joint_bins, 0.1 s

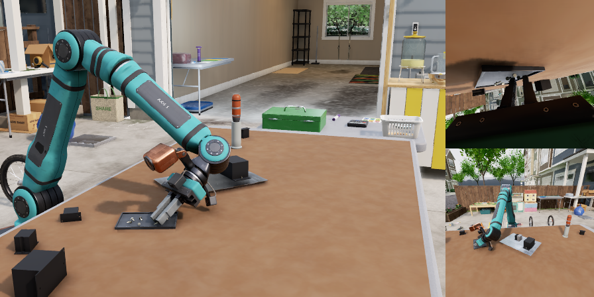R joints 16 21 102 -52 84 127, 677 -355 19, -45 -68 -57, 84 -55 0, 14. Camera 1116 -1372 475, -25 94 -25, 97 26 0

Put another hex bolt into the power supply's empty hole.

128 128 128 128 128 128 7
